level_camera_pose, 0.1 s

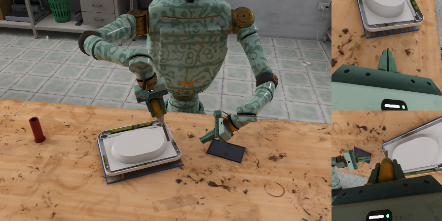R -26 683 898, 26 96 -4, -96 26 -14, 33. L 158 863 947, -72 69 9, 13 0 99, 2. Base. Camera 937, 0 60 80, 100 0 0
R494671475526596496404526486033 L540716487428569509513500599002 B500500500

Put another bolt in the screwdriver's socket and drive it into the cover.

R503672482538593495408537486000 L539715487428569509512500599000
